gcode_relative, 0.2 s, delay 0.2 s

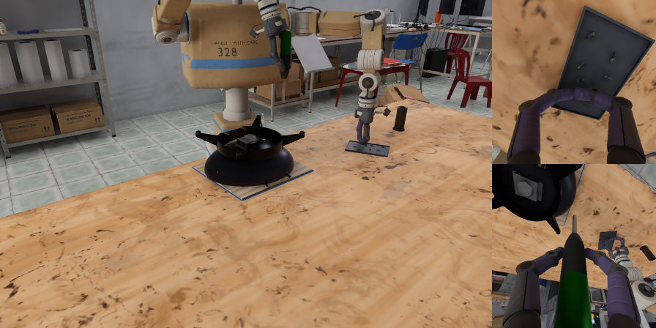R 409 49 315, 27 23 -94, -65 76 0, 26, tips 0 -21 146, 0 21 146. L 423 364 9, 1 0 -100, 95 -31 1, 0, tips 0 7 130, 0 -7 130. Base. Camera 1518 -424 542, -86 26 -43, 30 96 0

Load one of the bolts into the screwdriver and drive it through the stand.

T1 G91 G1 X0.0 Y0.0 Z0.0 A0.0 B0.0 C0.0 S11.3
T2 G91 G1 X-1.0 Y-29.8 Z15.1 A-8.4 B2.3 C4.0 S0.0
